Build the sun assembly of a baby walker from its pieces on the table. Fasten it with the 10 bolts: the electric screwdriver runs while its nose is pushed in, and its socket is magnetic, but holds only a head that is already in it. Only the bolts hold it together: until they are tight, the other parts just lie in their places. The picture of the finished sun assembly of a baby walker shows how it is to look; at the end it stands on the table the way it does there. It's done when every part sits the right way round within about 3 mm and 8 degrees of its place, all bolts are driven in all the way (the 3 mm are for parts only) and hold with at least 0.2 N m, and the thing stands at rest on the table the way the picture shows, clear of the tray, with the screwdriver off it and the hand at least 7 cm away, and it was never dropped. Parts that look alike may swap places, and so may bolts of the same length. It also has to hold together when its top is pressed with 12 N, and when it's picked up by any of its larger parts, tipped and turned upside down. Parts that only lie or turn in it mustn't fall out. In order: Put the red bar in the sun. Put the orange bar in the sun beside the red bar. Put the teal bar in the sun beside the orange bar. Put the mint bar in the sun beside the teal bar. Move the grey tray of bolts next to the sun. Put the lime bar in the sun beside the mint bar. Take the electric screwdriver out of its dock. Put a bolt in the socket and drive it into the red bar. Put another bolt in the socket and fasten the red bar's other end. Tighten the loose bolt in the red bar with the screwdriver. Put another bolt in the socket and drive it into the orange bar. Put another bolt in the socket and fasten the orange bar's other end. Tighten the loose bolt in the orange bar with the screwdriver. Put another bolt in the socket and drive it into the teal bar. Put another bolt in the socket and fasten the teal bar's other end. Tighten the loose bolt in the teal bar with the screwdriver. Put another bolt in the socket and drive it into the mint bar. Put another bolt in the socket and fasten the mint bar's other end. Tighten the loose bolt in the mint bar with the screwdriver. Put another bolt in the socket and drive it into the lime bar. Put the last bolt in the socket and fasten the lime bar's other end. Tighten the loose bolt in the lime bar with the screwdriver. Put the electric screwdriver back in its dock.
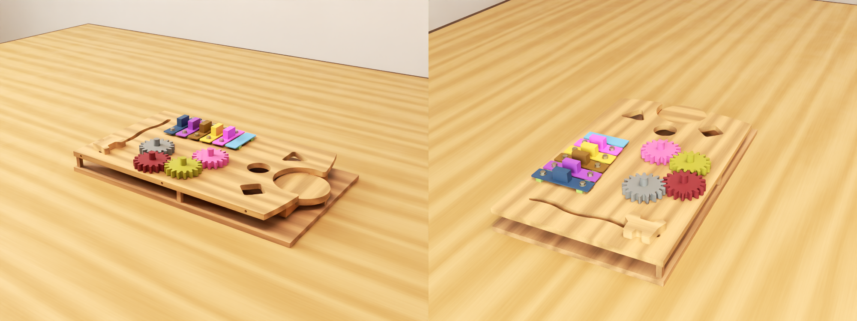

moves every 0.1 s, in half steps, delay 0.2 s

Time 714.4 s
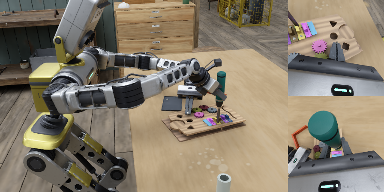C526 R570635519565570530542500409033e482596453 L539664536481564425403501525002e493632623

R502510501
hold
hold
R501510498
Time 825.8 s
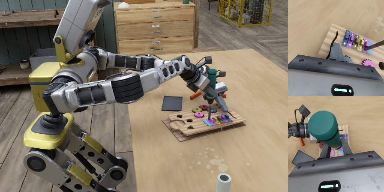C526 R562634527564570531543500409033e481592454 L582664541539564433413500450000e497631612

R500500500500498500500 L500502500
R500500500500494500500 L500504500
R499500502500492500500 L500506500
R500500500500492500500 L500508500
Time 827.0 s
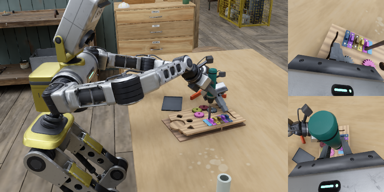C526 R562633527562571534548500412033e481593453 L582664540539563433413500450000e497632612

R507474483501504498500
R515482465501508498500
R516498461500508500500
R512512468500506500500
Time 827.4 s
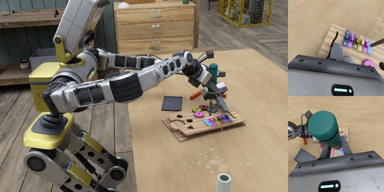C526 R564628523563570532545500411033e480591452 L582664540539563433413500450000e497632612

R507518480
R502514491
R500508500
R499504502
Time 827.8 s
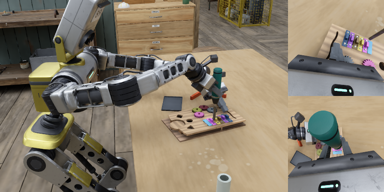C526 R566631518564570531543500410033e480593450 L582664540539563433413500450000e497632612

R499502502
R500502500
hold
hold
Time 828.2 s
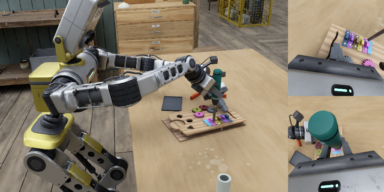C526 R565632518564570531543500410033e480593450 L582664540539563433413500450000e497632612

hold
hold
hold
hold
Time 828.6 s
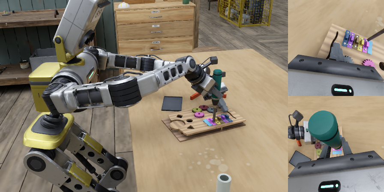C526 R565632518564570531543500410033e480593450 L582664540539563433413500450000e497632612

hold
hold
hold
hold
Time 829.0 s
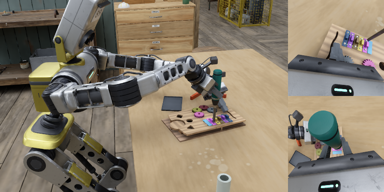C526 R565632518564570531543500410033e480593450 L582664540539563433413500450000e497632612

hold
hold
hold
hold
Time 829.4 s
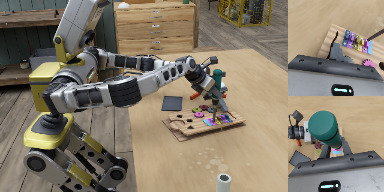C526 R565632518564570531543500410033e480593450 L582664540539563433413500450000e497632612

hold
hold
hold
hold
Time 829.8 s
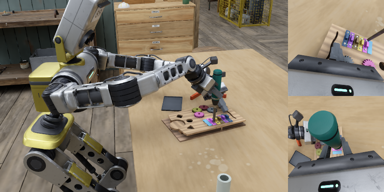C526 R565632518564570531543500410033e480593450 L582664540539563433413500450000e497632612

hold
hold
hold
hold
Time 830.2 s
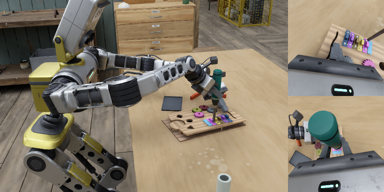C526 R565632518564570531543500410033e480593450 L582664540539563433413500450000e497632612

hold
hold
hold
hold
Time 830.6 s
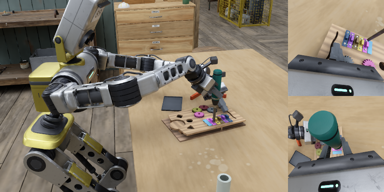C526 R565632518564570531543500410033e480593450 L582664540539563433413500450000e497632612

hold
hold
hold
hold
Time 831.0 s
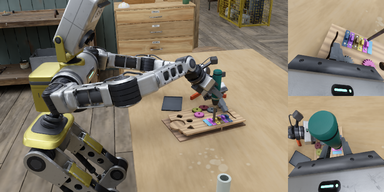C526 R565632518564570531543500410033e480593450 L582664540539563433413500450000e497632612

hold
hold
hold
hold
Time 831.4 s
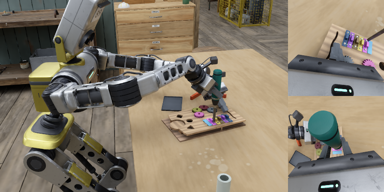C526 R565632518564570531543500410033e480593450 L582664540539563433413500450000e497632612

hold
hold
hold
hold
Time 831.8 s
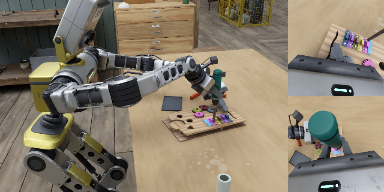C526 R565632518564570531543500410033e480593450 L582664540539563433413500450000e497632612

hold
hold
R500500500
R500504500e499494502
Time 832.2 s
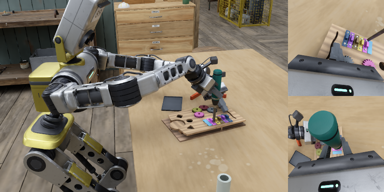C526 R565632518564570531543500410033e480593450 L582664540539563433413500450000e497632612

R500506500
hold
R500502500
hold
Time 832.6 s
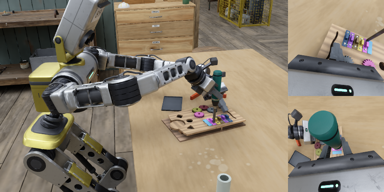C526 R565633518564570531543500410033e480593450 L582664540539563433413500450000e497632612

hold
R500500500
hold
hold
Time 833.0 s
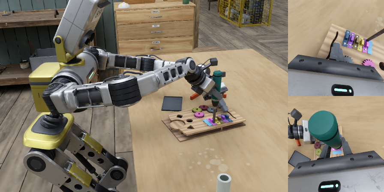C526 R565633518564570531543500410033e480593450 L582664540539563433413500450000e497632612

R500500500
hold
R498502499
hold
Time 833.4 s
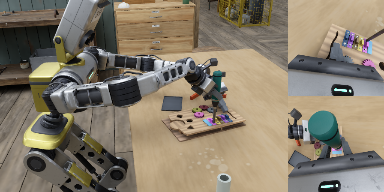C526 R565634518564570531543500410033e480593450 L582664540539563433413500450000e497632612

hold
R500502500
R500504500
hold
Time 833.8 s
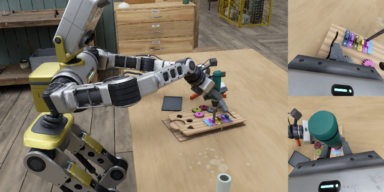C526 R565634518564570531543500410033e479593450 L582664540539563433413500450000e497632612

R500506500 L500508500
R501510498
R501512498
R501512498
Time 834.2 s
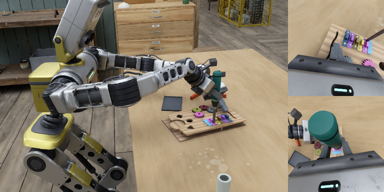C526 R565634518564570531543500410033e480593450 L582664540539563433413500450000e497632612

R500514500
hold
R502510501
hold
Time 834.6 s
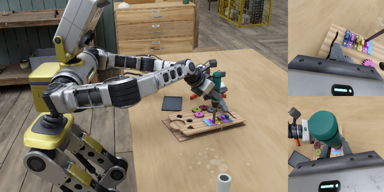C526 R565635518565570531543500410033e480594450 L582664540539563433413500450000e497632612

hold
R501512498
hold
hold
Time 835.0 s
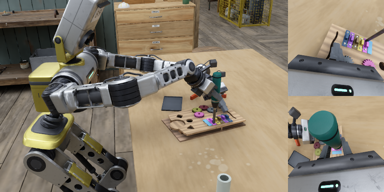C526 R565635518564570531543500410033e480594450 L582664540539563433413500450000e497632612

R502510501
hold
hold
hold
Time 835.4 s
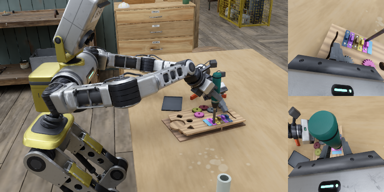C526 R565635518564570531543500410033e480594450 L582664540539563433413500450000e497632612

hold
R501510498
R500512500500502500500
hold
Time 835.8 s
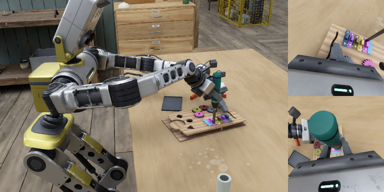C526 R565635518564570531543500410033e480594450 L582664540539563433413500450000e497632612

R503510500
hold
R503508500
R503504500
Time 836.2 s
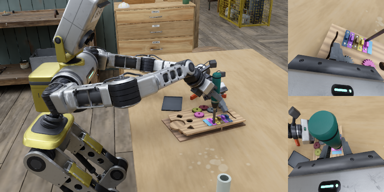C526 R565635518565570531543500410033e480594450 L582664540539563433413500450000e497632612

R503502500
R503500500
R502500501
hold
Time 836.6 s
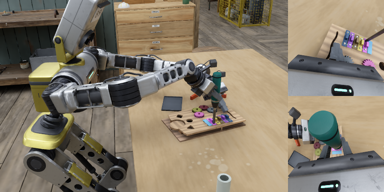C526 R565635518565570531543500410033e480594450 L582664540539563433413500450000e497632612

hold
hold
hold
hold
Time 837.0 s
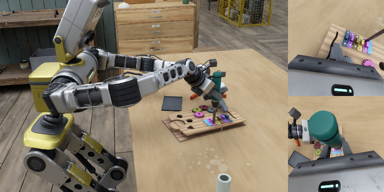C526 R565634518565570530543500409033e480593450 L582664540539563433413500450000e497632612

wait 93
R501502498500498500500
R500502500500496500500
R500500500500492500500
R502500501500492500500
R501500498502494501500
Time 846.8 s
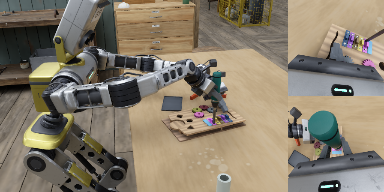C526 R565634518564570533546500411033e479594449 L582664540539563433413500450000e497632612

hold
R500496500
R502494501
R502488501
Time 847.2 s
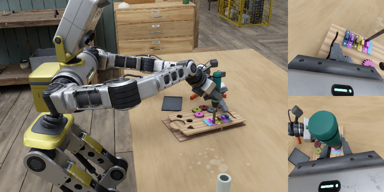C526 R565634518563570535548501412033e479595449 L582664540539563433413500450000e497632612

R500484500
R498472499498502499500
R497466495499506502500
R495458472499514502500
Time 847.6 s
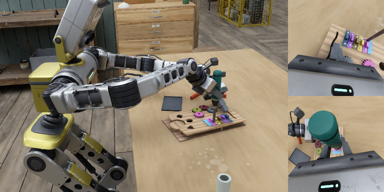C526 R565631518563571533547500412033e479593449 L582664540539563433413500450000e497632612

R493456441499522502500
R490460417500524503500 L497502500
R487464406500522503500 L497492500502498501540
R486468400499520502500e459486456 L500478503500498500540
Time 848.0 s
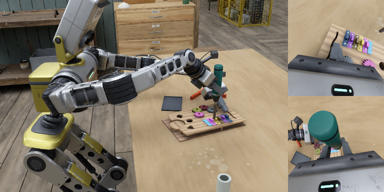C526 R564623507565572524535500406033e475589445 L582664540539563433413500450000e497632612

R485470399499518502500 L500464503501500498540
R485474399499516502500 L495456509500500500520
R485480399500514500500 L487452515
R488480402500516500500 L482452527
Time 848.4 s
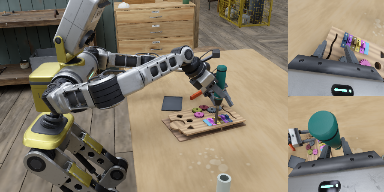C526 R561616484567573515521500402033e466587435 L581657541539564434414500449060e497628614

R488480402500516500500 L478450534
R488480402500514500500e464502471 L477450538
R486482400498514499500 L474452539
R485484399498516499500 L474458539
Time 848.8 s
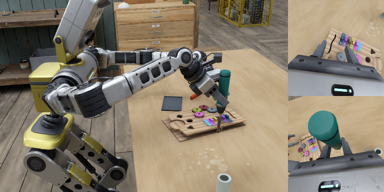C526 R558613462568573507510500401033e457589427 L577646548540563434414500449060e495624623

R485486396500516500500 L476464537
R487488396498518499500 L478468534
R488492402500518497500 L478470531
R488496407500518497500 L481474528
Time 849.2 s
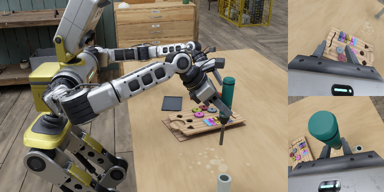C526 R555610439569572498498500400033e451591422 L571638556540563434414500449060e491621632

R486500413500520497500e478504489 L483478525
R487510430500522497500 L487482521e490488518
R491518447498524496500 L488484516
R495522469498518496500 L491486513
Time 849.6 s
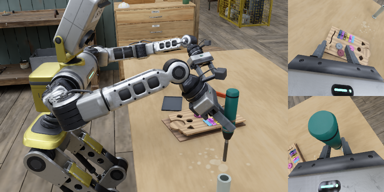C526 R552611421569571488482500402033e446593419 L568633562539563434414500449060e488619637

R496520489 L494490510
R497512500 L496490507
R499506502
R499504502
